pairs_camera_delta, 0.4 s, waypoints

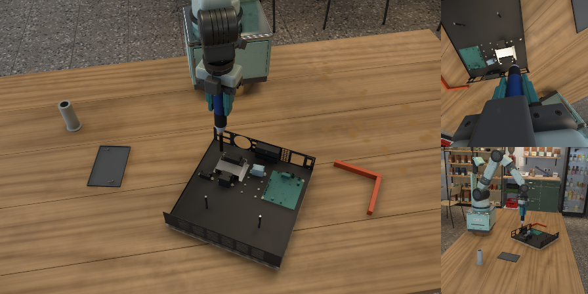R -1 -99 932, 2 63 77, -92 -30 27, 32. Camera 892, -2 -64 -76

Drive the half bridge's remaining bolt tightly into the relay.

position x=+4 y=+5 z=+4 rotation rx=+0.0 ry=-0.1 rz=+0.1 grip=-31
